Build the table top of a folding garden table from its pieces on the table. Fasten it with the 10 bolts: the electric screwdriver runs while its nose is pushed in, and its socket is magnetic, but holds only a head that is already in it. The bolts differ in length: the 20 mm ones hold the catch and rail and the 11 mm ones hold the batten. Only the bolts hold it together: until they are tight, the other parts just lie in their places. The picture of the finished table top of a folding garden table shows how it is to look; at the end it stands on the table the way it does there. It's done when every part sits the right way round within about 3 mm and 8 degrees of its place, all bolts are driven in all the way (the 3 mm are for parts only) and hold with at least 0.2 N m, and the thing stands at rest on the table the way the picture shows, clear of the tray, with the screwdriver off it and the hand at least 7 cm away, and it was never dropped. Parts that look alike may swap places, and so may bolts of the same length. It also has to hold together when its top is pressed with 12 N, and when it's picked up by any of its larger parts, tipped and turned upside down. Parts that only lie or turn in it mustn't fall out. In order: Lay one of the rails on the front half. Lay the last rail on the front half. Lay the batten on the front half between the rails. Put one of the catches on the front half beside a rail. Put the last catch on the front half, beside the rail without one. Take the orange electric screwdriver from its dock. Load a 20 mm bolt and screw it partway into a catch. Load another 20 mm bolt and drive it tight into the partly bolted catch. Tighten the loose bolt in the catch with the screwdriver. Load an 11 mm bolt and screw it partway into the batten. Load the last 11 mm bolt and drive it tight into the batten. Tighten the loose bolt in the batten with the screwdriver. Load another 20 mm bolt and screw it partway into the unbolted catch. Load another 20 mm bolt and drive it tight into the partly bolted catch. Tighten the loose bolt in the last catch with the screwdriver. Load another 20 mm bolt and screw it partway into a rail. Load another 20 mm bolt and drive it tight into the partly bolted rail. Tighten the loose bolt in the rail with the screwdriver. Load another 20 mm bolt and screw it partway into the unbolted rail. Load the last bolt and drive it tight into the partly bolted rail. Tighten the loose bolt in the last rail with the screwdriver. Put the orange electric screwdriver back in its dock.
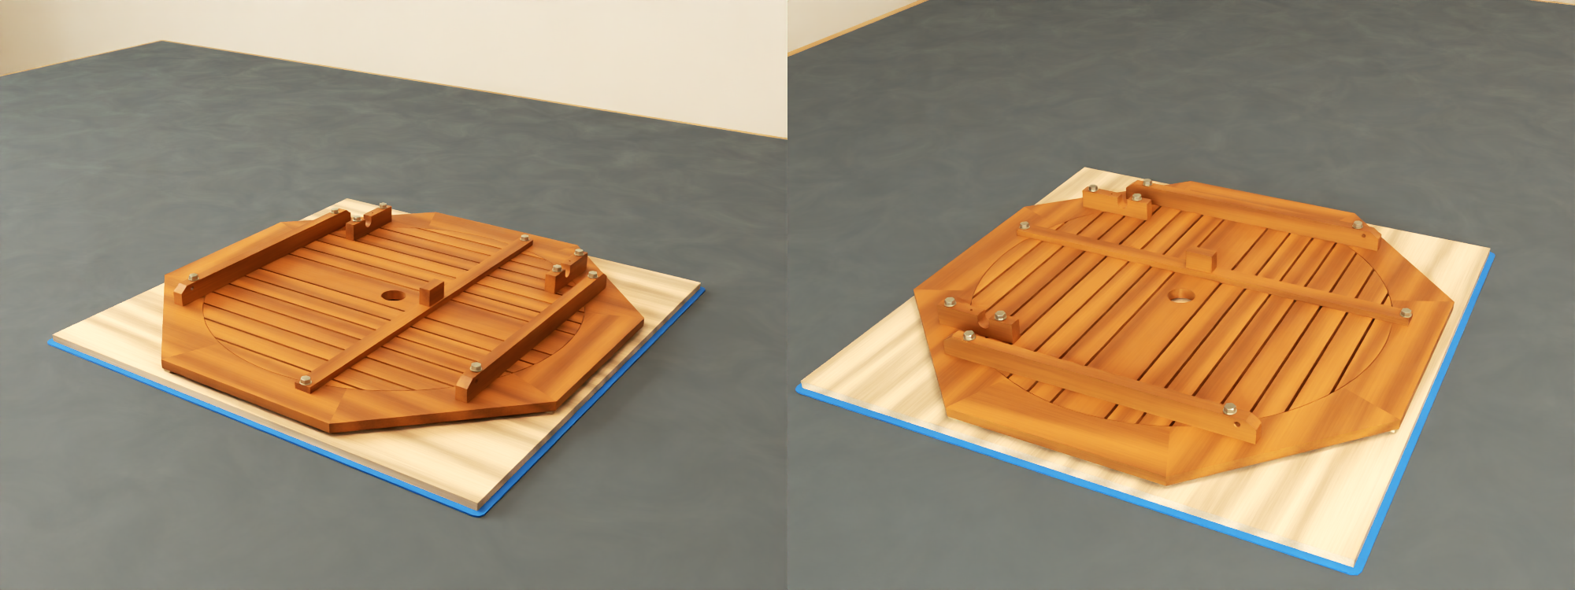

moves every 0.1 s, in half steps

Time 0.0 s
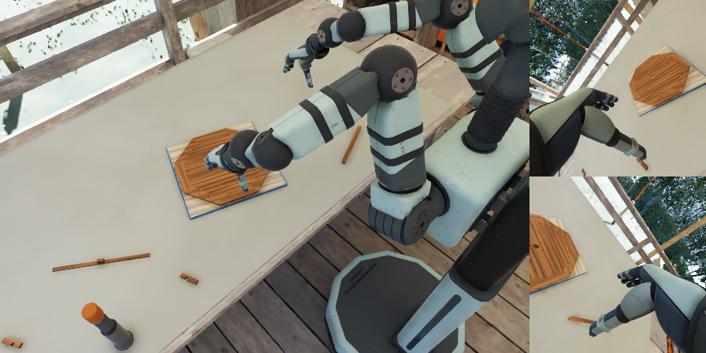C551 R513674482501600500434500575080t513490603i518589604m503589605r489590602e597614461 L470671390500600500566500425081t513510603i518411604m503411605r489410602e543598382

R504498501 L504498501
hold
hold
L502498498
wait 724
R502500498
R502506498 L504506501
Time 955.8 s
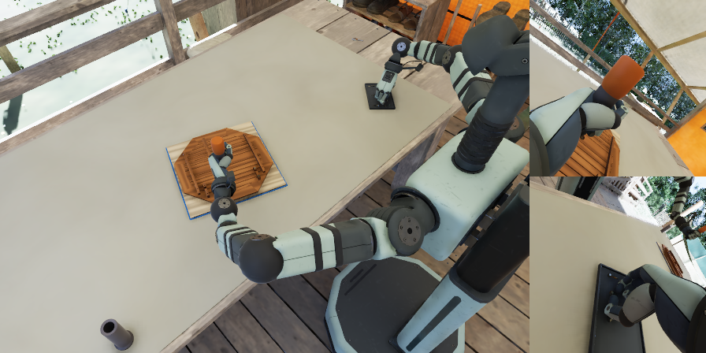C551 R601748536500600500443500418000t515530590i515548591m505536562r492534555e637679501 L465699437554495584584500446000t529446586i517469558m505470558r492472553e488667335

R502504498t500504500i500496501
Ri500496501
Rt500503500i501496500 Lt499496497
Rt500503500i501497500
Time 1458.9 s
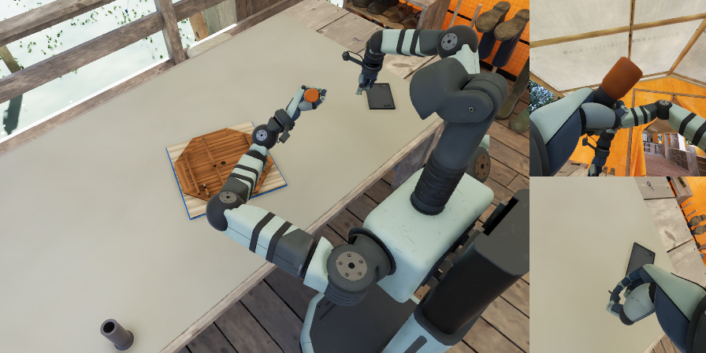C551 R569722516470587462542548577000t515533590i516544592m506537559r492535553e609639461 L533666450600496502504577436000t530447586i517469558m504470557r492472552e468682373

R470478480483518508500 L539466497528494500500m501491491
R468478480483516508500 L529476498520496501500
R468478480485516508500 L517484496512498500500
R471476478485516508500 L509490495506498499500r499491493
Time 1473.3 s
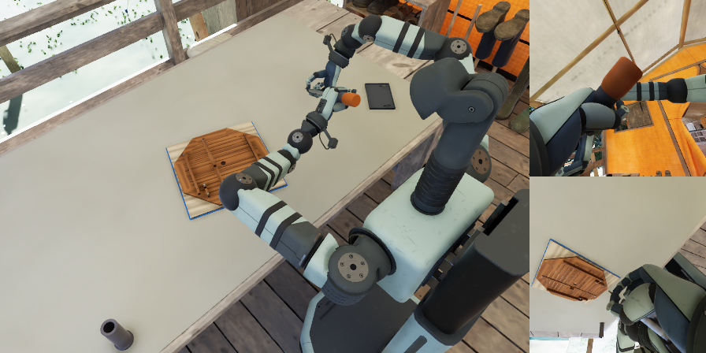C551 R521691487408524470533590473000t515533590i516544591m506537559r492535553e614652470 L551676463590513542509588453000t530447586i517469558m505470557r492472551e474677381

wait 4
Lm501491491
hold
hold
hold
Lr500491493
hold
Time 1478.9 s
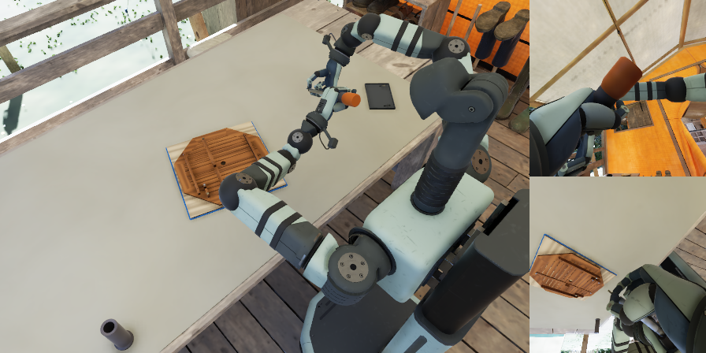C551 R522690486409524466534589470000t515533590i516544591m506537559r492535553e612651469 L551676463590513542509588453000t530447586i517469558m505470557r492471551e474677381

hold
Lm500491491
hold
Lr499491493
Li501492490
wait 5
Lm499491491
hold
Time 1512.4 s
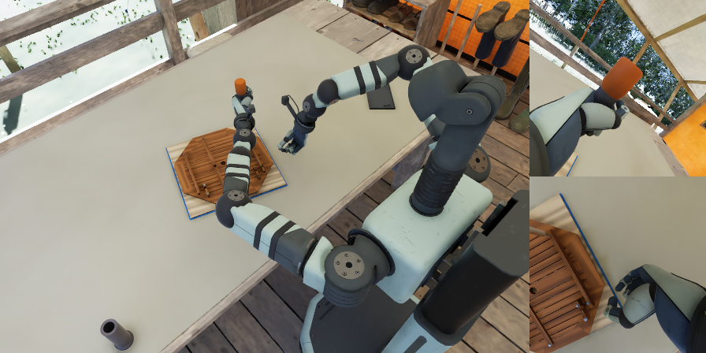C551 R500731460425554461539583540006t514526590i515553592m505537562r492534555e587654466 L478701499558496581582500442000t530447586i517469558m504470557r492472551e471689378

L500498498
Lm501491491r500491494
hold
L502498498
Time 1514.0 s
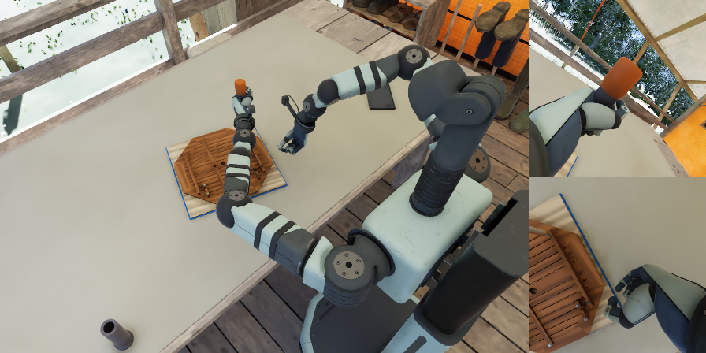C551 R500731460425554461539583540006t514526590i515553592m505537562r492534555e587654466 L478701500558496581582500442000t530447586i517469558m505470557r492471551e471690378

hold
hold
hold
hold
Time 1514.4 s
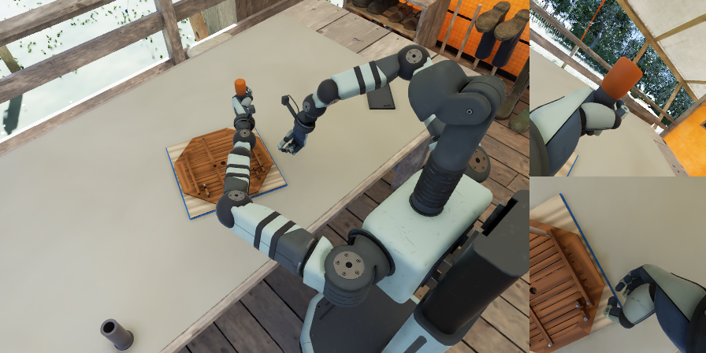C551 R500731460425554461539583540006t514526590i515553592m505537562r492534555e587654466 L478701500558496582582500442000t530447586i517469558m505470557r492471551e471690378

hold
hold
hold
hold
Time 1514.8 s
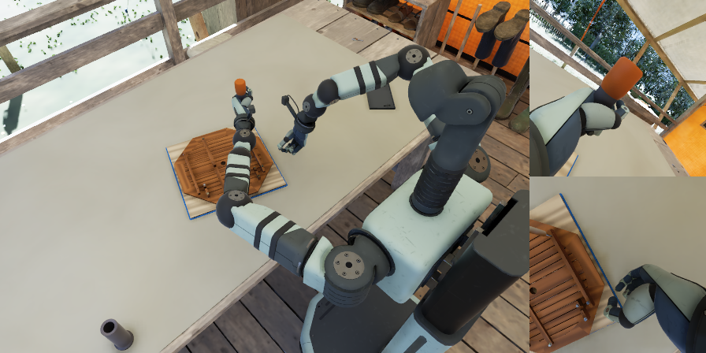C551 R500731460425554461539583540006t514526590i515553592m505537562r492534555e587654466 L478701500558496582582500442000t530447586i517469558m505470557r492471551e471690378

Lr499491494
hold
hold
Lm499491491
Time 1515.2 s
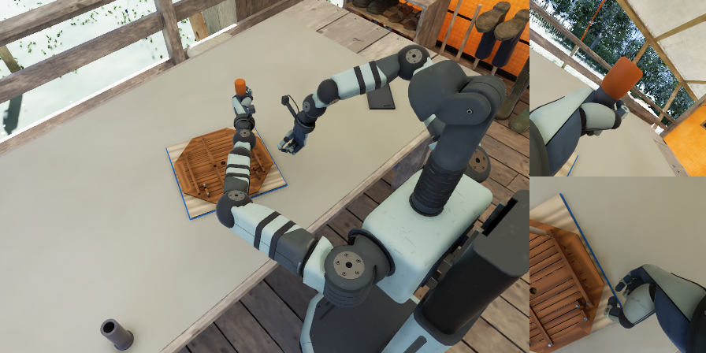C551 R500731460425554461539583540006t514526590i515553592m505537562r492534555e587654466 L478701500558496581582500442000t530447586i517469558m505469557r492471551e471690378

hold
hold
Lm500491491
hold
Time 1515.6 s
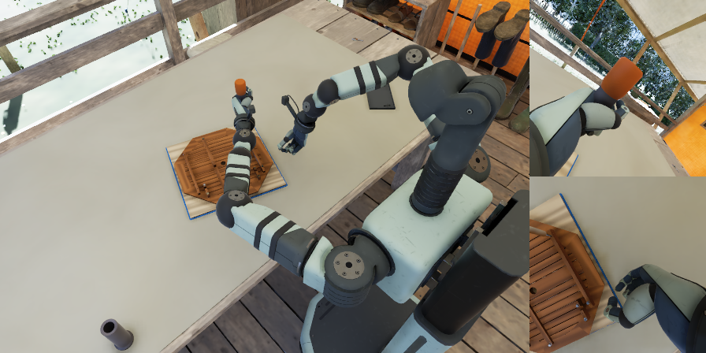C551 R500731460425554461539583540006t514526590i515553592m505537562r492534555e587654466 L478701500558496582582500442000t530447586i517469558m504470557r492471551e471690378

Lr499491493
hold
hold
Lm501491491
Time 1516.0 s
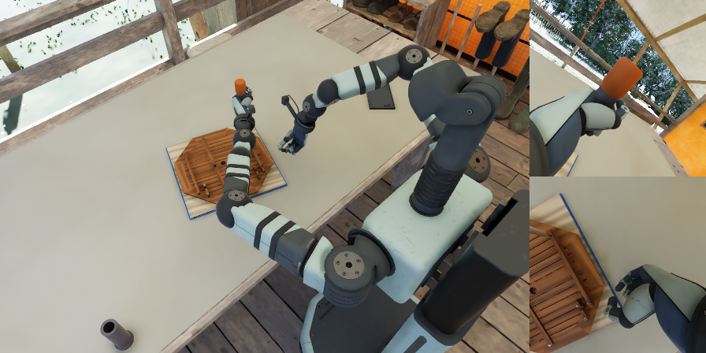C551 R500731460425554461539583540006t514526590i515553592m505537562r492534555e587654466 L478701500558496582582500442000t530447586i517469558m504470557r492472551e471690378

hold
hold
hold
hold
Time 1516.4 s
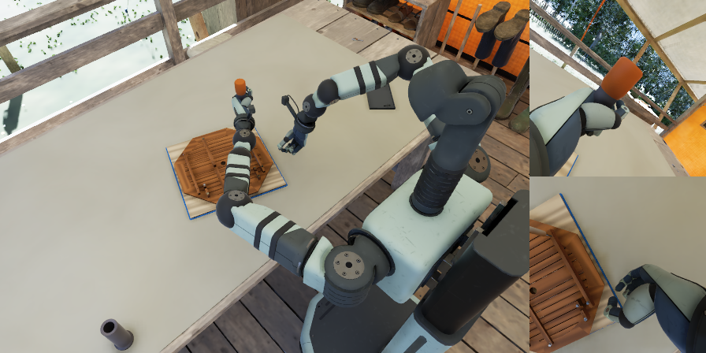C551 R500731460425554461539583540006t514526590i515553592m505537562r492534555e587654466 L478701500558496582582500442000t530447586i517469558m505470557r492472551e471690378

hold
hold
L501500496
L501504496
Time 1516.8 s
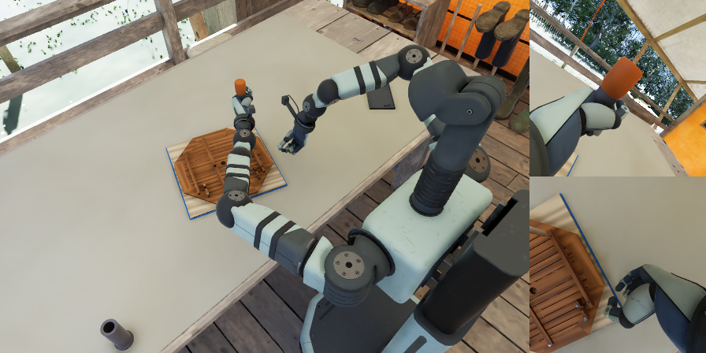C551 R500731460425554461539583540006t514526590i515553592m505537562r492534555e587654466 L478701499558496581582500442000t530447586i517469558m505470557r492472551e471690378

L502506498m500491491
L502504498
L502504498
L502504496r500490494
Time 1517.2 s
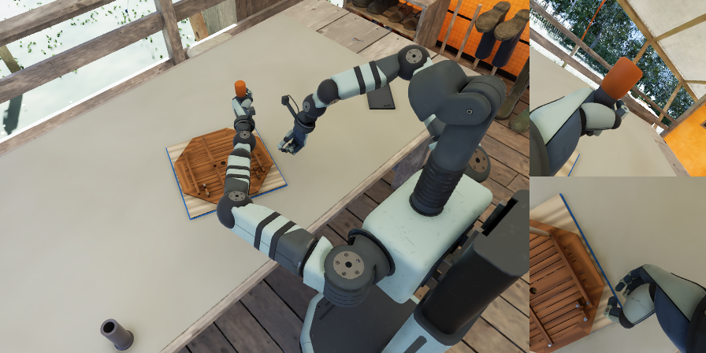C551 R500731460425554461539583540006t514526590i515553592m505537562r492534555e587654466 L478703499558496582582500442000t530447586i517469558m505470557r492472551e472691378

L502502498
L502500498
L502500498
L502502496
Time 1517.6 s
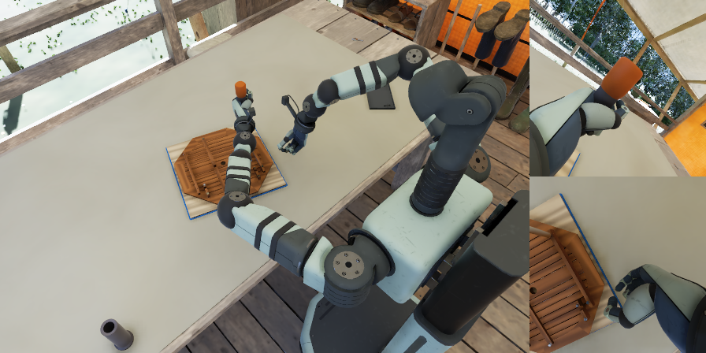C551 R500731460425554461539583540006t514526590i515553592m505537562r492534555e587654466 L478704500558496582582500442000t530447586i517469558m505470557r492471551e472691378

L500498498
L500498498
hold
hold
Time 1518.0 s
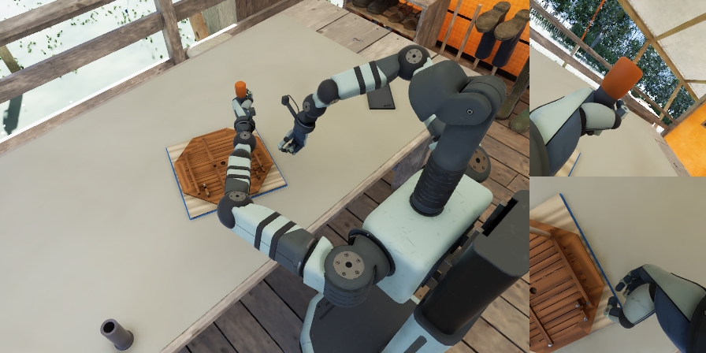C551 R500731460425554461539583540006t514526590i515553592m505537562r492534555e587654466 L478704500558496582582500442000t530447586i517469558m505470557r492471551e472691378

hold
hold
hold
Lm499491491
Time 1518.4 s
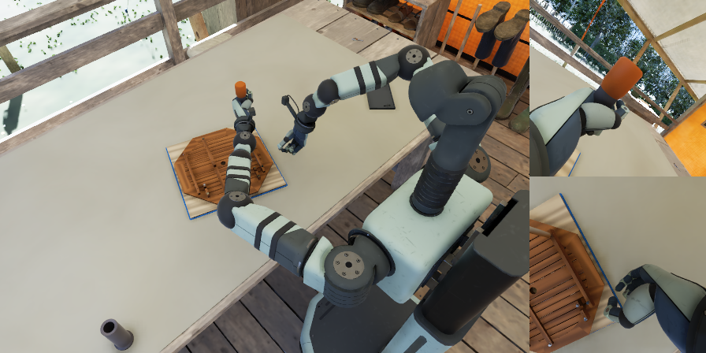C551 R500731460425554461539583540006t514526590i515553592m505537562r492534555e587654466 L478704499558496582582500442000t530447586i517469558m505470557r492471551e472691378

hold
Lr499491493
hold
hold
Lm500491491
hold
hold
Lm501491491
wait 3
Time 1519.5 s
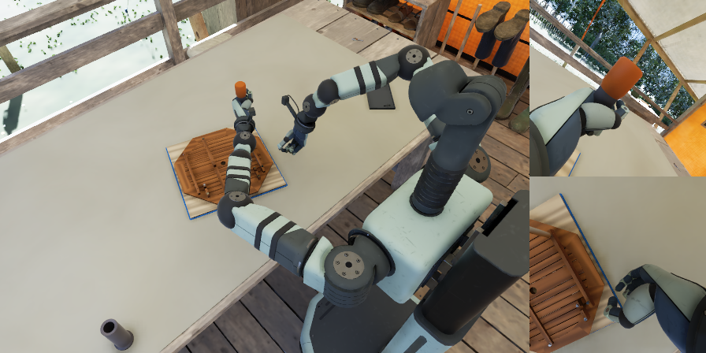C551 R500731460425554461539583540006t514526590i515553592m505537562r492534555e587654466 L478704499558496582582500442000t530447586i517469558m505470557r492472551e472691378

hold
Lr499491494
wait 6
Lm499491492
hold
hold
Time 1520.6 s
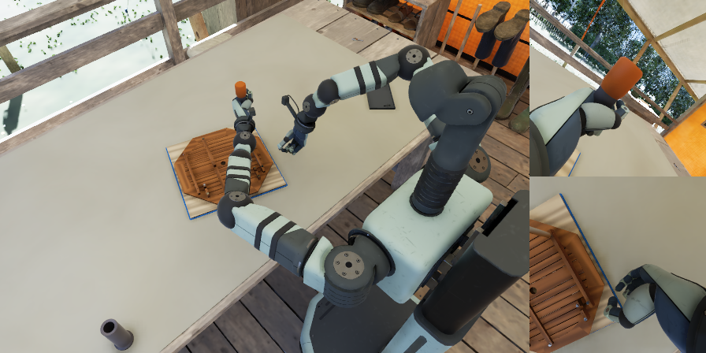C551 R500731460425554461539583540006t514526590i515553592m505537562r492534555e587654466 L478704499558496582582500442000t530447586i517469558m504470557r492472551e472691378

hold
hold
hold
hold
Lm501491491
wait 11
L502496498m499491491
hold
hold
Lm500491491
L502496498
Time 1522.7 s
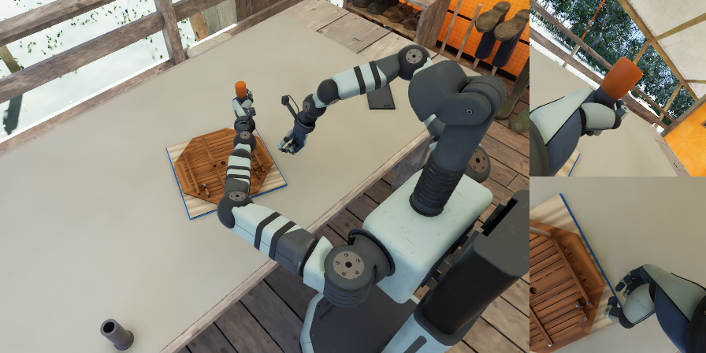C551 R500731460425554461539583540006t514526590i515553592m505537562r492534555e587654466 L478704500558496582582500442000t530447586i517469558m504470557r492471551e472691378

L502498500
hold
hold
hold
